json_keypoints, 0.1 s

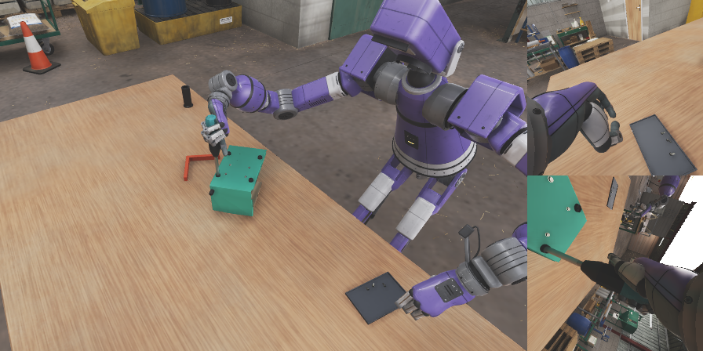R 664 -298 271, 93 8 -36, -12 99 -9, 0, tips 64 96 79, 21 33 79, 5 30 72, -11 24 53. L 510 333 135, -6 -34 -94, -98 19 0, 1, tips 17 -35 107, 18 -59 108, 7 -43 74, -10 -40 66. Base. Camera 1009 461 845, -46 -61 -65, -79 61 0
{"right": {"points": [552.7, -307.1, 314.3, 665.4, -307.4, 271.8, 663.0, -287.6, 270.0], "thumb": [64.0, 96.3, 78.6], "index": [20.7, 32.9, 79.3], "middle": [4.8, 29.8, 72.4], "ring": [-11.4, 23.9, 53.5]}, "left": {"points": [517.8, 373.2, 248.2, 499.6, 334.7, 135.4, 520.5, 330.8, 135.4], "thumb": [17.2, -35.0, 106.8], "index": [18.2, -59.3, 108.3], "middle": [6.6, -43.0, 74.0], "ring": [-9.8, -40.4, 66.1]}, "base": [0.0, 0.0, 0.000]}

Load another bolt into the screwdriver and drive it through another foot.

{"right": {"points": [552.9, -306.4, 312.3, 666.0, -306.6, 271.0, 663.6, -286.8, 269.1], "thumb": [64.2, 95.5, 79.6], "index": [21.8, 32.2, 72.6], "middle": [5.2, 30.7, 65.8], "ring": [-11.3, 27.2, 50.8]}, "left": {"points": [518.3, 372.9, 248.0, 499.8, 334.5, 135.3, 521.1, 330.5, 135.3], "thumb": [17.1, -35.0, 106.7], "index": [18.1, -59.2, 108.2], "middle": [6.6, -43.1, 74.2]}}
